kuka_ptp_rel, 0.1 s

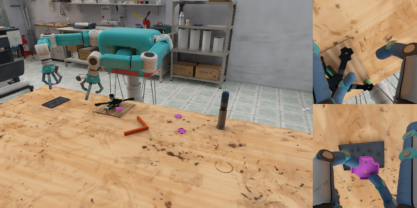R joints 74 65 -65 95 -84 83 -79, 499 -286 142, 0 14 -99, 55 -83 -11, 24, tips 0 -20 111, 82 0 120, 0 17 111, -85 0 118. L joints 81 24 -64 80 -93 81 0, 481 -20 127, -4 -29 -96, 36 -90 26, 47, tips 0 30 111, 96 0 108, 0 -30 111, -95 0 110. Torso joints 384. Base. Camera 1449 790 635, -83 -34 -44, -38 93 0

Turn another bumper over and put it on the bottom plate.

R: PTP_REL {A1 -1.40, A2 -0.30, A3 1.60, A4 -1.28, A5 2.69, A6 -1.81, A7 -1.82}
R: GRIP(9.3)
L: PTP_REL {A1 -1.96, A2 0.61, A3 2.14, A4 -0.34, A5 1.29, A6 -2.68, A7 3.27}
L: GRIP(47.1)
